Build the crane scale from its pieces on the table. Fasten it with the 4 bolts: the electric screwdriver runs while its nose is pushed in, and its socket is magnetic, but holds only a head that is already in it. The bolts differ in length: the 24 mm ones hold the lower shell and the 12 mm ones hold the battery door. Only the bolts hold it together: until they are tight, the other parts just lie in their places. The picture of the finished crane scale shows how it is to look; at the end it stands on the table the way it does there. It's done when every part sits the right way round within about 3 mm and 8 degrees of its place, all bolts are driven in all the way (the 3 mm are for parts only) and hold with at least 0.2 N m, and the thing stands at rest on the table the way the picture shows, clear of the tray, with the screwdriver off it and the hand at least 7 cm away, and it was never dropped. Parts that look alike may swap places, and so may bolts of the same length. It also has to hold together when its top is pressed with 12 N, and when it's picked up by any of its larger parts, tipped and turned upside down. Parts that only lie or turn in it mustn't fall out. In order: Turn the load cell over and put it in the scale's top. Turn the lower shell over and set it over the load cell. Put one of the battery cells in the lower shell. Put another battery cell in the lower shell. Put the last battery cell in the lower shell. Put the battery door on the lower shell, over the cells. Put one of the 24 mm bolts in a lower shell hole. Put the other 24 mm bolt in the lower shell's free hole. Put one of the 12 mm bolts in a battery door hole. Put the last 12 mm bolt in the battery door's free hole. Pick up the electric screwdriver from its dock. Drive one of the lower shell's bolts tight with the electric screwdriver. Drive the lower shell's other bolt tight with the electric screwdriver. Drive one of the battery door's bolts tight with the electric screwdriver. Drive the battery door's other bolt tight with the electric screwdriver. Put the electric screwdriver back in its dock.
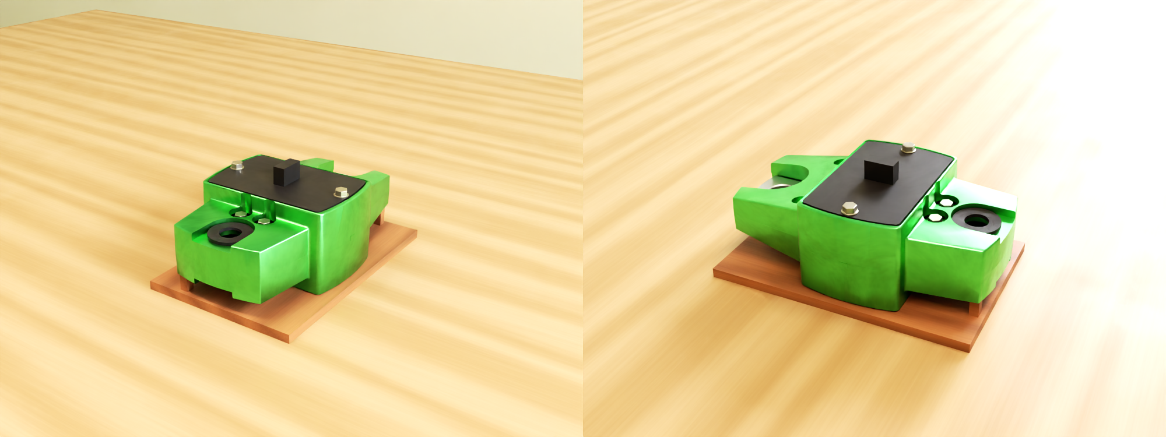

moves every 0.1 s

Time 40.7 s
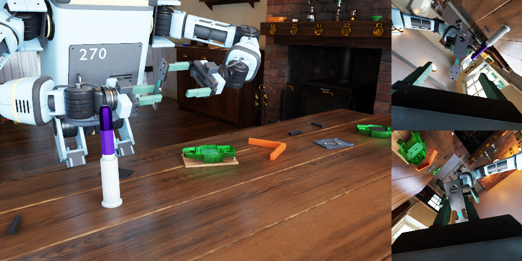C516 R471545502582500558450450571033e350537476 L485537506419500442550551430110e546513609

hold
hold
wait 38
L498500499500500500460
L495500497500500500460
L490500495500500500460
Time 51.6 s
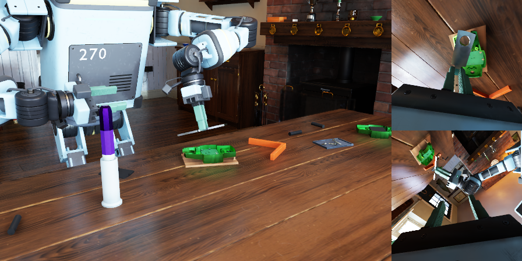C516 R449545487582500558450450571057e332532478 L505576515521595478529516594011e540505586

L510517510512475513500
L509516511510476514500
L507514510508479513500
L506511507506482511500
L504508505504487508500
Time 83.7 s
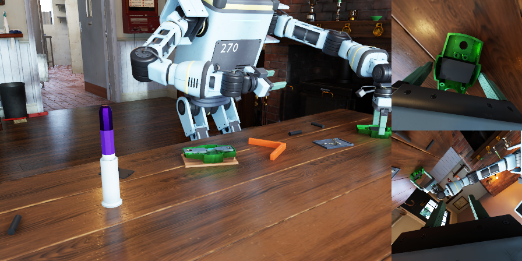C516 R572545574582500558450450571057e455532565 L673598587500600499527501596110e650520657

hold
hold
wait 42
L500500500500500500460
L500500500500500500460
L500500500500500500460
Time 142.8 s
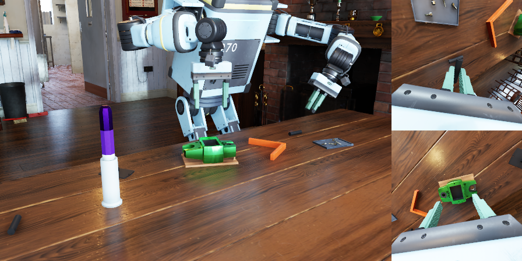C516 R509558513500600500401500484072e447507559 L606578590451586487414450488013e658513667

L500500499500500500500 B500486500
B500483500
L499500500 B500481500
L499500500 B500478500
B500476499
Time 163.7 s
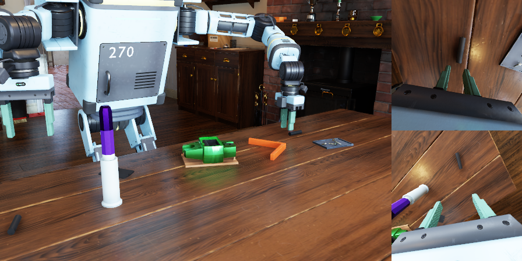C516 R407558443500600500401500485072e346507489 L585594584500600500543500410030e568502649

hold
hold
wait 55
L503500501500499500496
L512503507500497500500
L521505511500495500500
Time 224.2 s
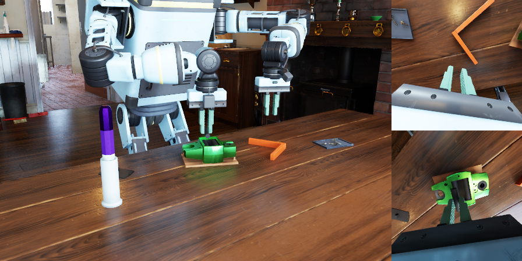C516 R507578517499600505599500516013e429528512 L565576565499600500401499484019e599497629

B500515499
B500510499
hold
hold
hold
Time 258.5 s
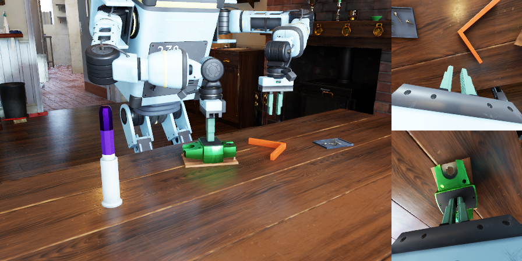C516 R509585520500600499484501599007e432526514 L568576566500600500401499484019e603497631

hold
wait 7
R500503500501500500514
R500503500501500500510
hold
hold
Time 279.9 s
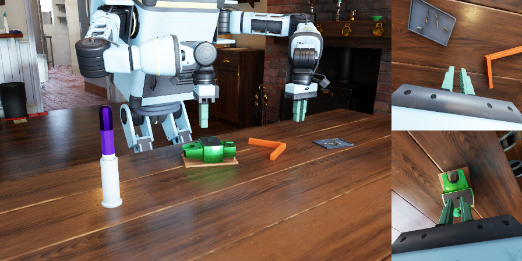C516 R504574519500600500484500599017e427521511 L592582565499600500417499444015e605501636

L546510499500477499500
L539509499500480500500
L530507499500485500500
L520505499500490499500
L511503500500495499500
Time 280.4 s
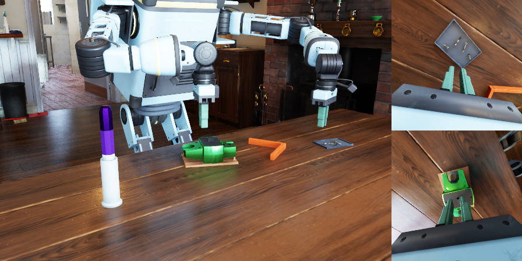C516 R504574519500600500484500599017e427521511 L611587564499600500440500420015e605505636

hold
hold
hold
hold
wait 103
L502501498499500500497
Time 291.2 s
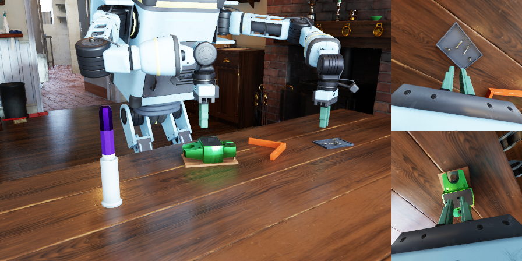C516 R504574519500600500484500599017e427521511 L612587564499600500441500419015e605505636

L505504493498502500500
L508509488496504501500
L513513484494506501500e495509490
L516516482493508501500
L515516480493508502500
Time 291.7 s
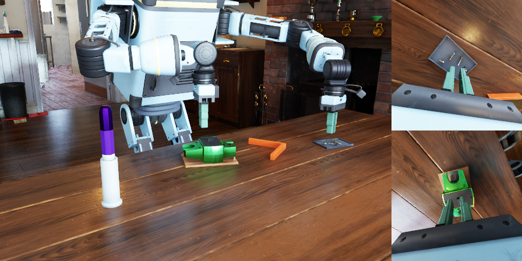C516 R504574519500600500484500599017e427521511 L618592557497600492434492425012e602509632

L512516483494506502500
R500500500 L508513489496504500500
L504512494498502500500
L502510497499501500500
L500508499
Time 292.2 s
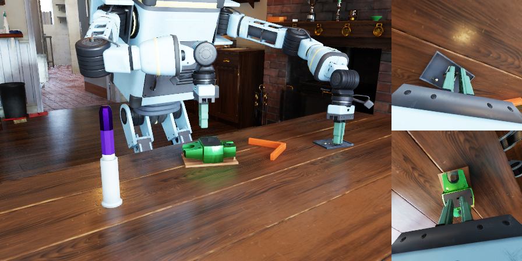C516 R504574519500600500484500599017e427521511 L621599552495599486429486431012e598516626

hold
hold
L500500500
hold
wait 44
R498500499
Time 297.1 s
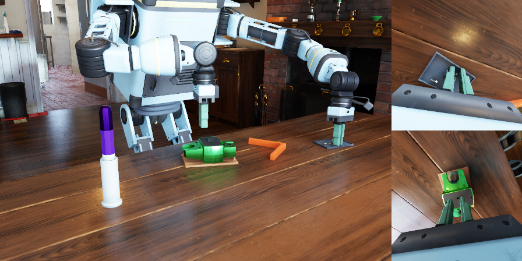C516 R504574519500600500484500599017e427521511 L621600551495599486429486431012e598517626

R489498495 L499500499
R478497491
R465496485
R455495481 L500501500500500500488
R452493480
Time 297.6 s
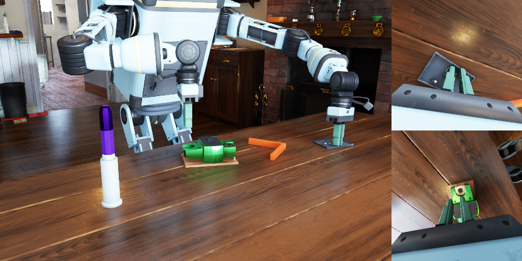C516 R489572513500600500484500599017e412519511 L621600551495599486429486431009e598517626

R453493480e454485505 L500499500
R454495479 L500493500
R453496479 L499485499
R452496479 L494479497499503499500
R451495478 L485478495498506497500e508482509
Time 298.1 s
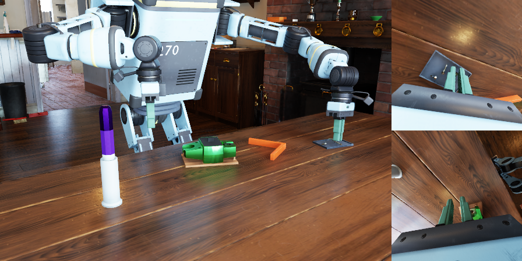C516 R463569502500600500484500599017e387511516 L620594551495599485428486432008e599513627

R451494478 L472483491496510495500
R453494478 L461489488494514494500
R461495481 L456492486493517494500
R470497485 L455491485492517494500e501492500
R481498491 L455492486492517495500
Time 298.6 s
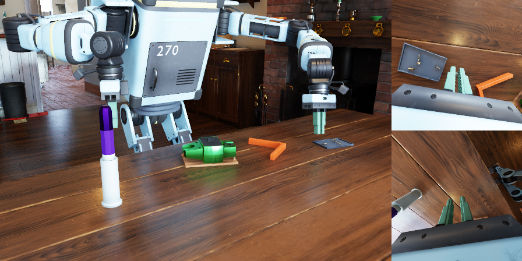C516 R440567491501600500484500599017e371505525 L600587544501597475412489454008e602507630

R489499495 L454492486492518495500
R495500498 L454493487492517496500
L454492487491517497500e498498493
L453493486490517497500
L452493485490518497500
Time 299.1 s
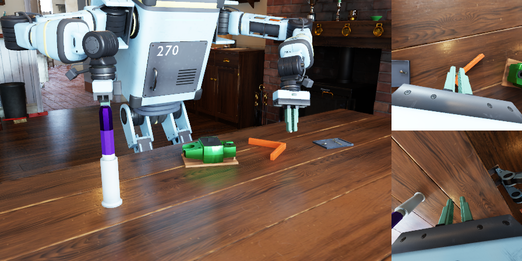C516 R437566490500600500484500599017e370504526 L577584538499592460402492484008e601506627

L452492484490518498500
L452492484490517499500
L451492484490517499500
L450491484490517500500
L450491486490517501500e490503484
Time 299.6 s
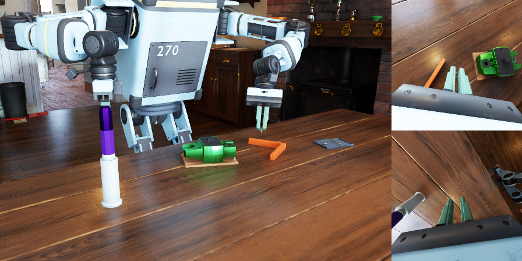C516 R438566490500600500484500599017e370504526 L547579528484582445402495521008e596509620

L451491487490517501500
L452491487490517502500
L453491486491517503500
L460493488492514503500
L470495491494511502500
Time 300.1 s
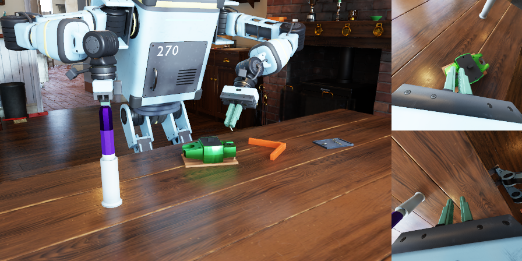C516 R438566490500600500484500599017e370504526 L522574521464571440414498550008e589511610

L480497495496507501500
L489497497497504501500
L495499500
hold
L500500500
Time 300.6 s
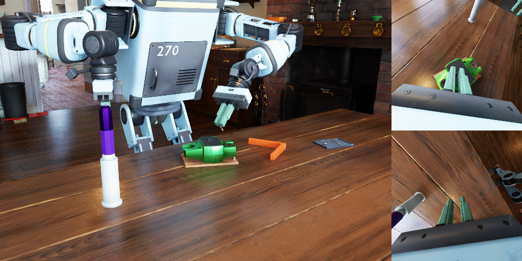C516 R438566490500600500484500599017e370504526 L516573520458568439418499557008e587511608

hold
hold
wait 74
L500500500497500502500
L501502501493500505500
L502504502487500509500
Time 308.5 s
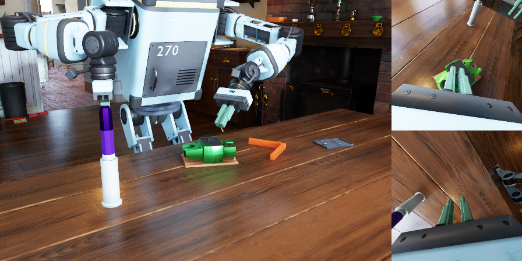C516 R438566490500600500484500599017e370504526 L516573520455561435418499557008e588515610

L502504502481501513500
L503505503478500515500
L504505504476499516500
L504506505477500516500
L505508505479500514500
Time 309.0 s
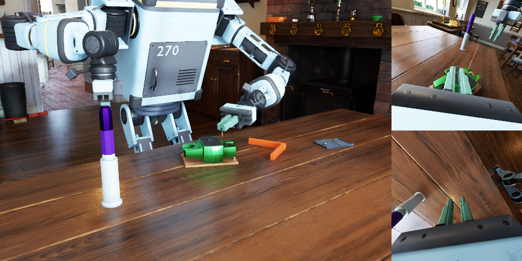C516 R438566490500600500484500599017e370504526 L518576522444521420418499557008e586544630

L503510504485499510500e476537521
L501514503493499505500
L500513501
L499509499
L499506499500500500500
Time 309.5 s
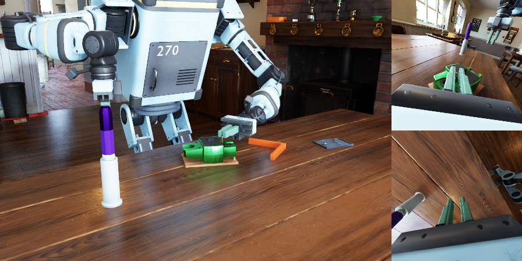C516 R438566490500600500484500599017e370504526 L518582523444505418418499557008e578555635

L500505500
L500504500
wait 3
R500500500
hold
L500505500
hold
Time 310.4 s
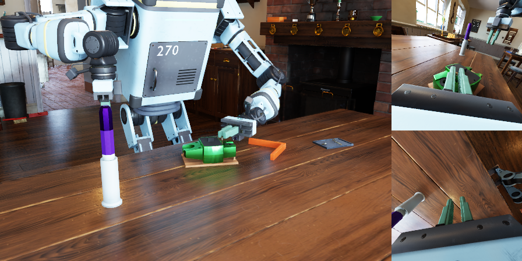C516 R438566490500600500484500599017e370504526 L518582523443503418418500557008e578555635

L500504500
hold
L500503500
L501503500
L502503499
L501503499
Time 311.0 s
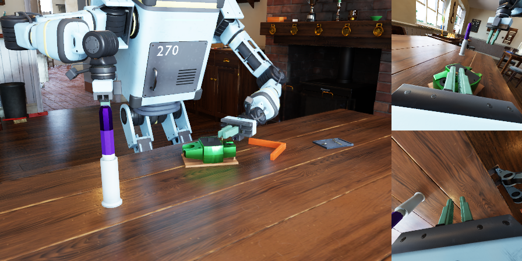C516 R437566490500600500484500599017e370504526 L518582523443504418418499557008e578555635

hold
L500503499
hold
L499503500
hold
L499503501
L500503502
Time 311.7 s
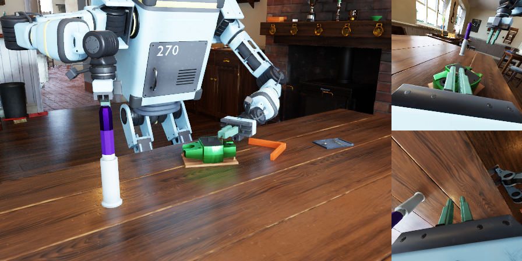C516 R438566490500600500484500599017e370504526 L518582523443504418418500557008e578555635

L500503503
L501503502
L502503501
L503503501
L504503500
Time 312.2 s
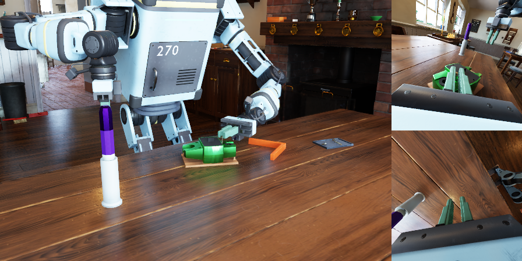C516 R437566490500600500484500599017e370504526 L518582523443503418418499557008e578555636

L504504499
L504504498
hold
L502503498
L500503498
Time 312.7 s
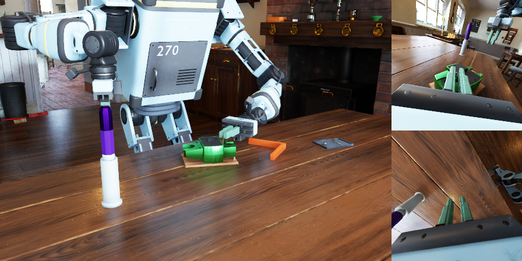C516 R438566490500600500484500599017e370504526 L519582523443504418418500557008e578555635

L499503498
L498503499
L497503499
L497503500
L498503502
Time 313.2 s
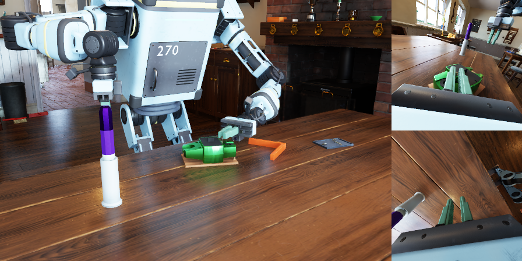C516 R438566490500600500484500599017e370504526 L518582522443504418418500557008e577555635

L498503502
L498503502
L498503502
L500503503
hold
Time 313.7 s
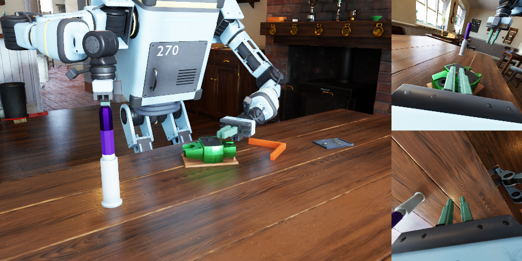C516 R438566490500600500484500599017e370504526 L518582523443504418418500557008e577556636

hold
L501503502
L502503502
L503503502
hold
L503504501
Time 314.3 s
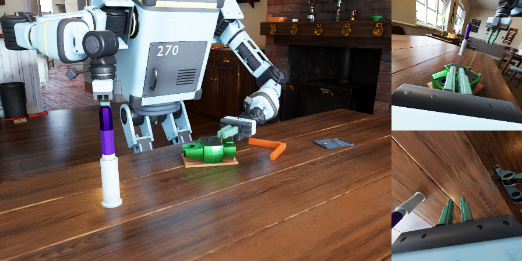C516 R437566490500600500484500599017e370504526 L518582524443504418418500557008e578556636

L503503501
hold
L503503500
L503504499
hold
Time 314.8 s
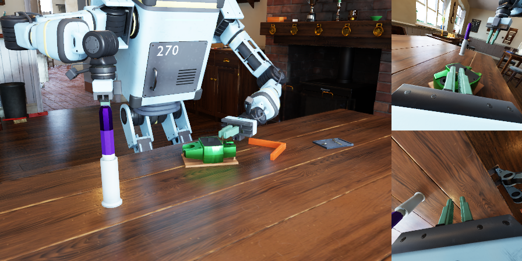C516 R438566490500600500484500599017e370504526 L519582524443503418418500557008e578555636

L502503499
hold
L502503498
hold
L501504498
